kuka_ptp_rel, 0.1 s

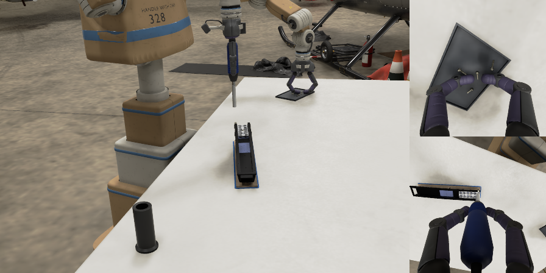R joints 119 12 -117 84 -73 27 42, 445 -179 239, 1 -2 -100, -46 89 -2, 26, tips 0 -22 146, 0 21 146. L joints 83 28 -122 49 -57 17 -41, 475 387 1, 0 0 -100, 94 35 0, 11, tips 0 14 129, 0 -13 130. Torso joints 500. Base. Camera 1042 -1380 558, -47 80 -37, 87 49 -6

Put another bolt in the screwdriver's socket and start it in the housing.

R: PTP_REL {A1 0.02, A2 0.03, A3 0.03, A4 0.09, A5 -0.01, A6 -0.03, A7 0.06}
R: GRIP(11.0)
L: PTP_REL {A1 0.04, A2 0.09, A3 0.04, A4 0.16, A5 -0.02, A6 -0.09, A7 0.03}
L: GRIP(4.5)
L: SET_thumb({thumb_x 0.0, thumb_y -0.9, thumb_z -0.2})
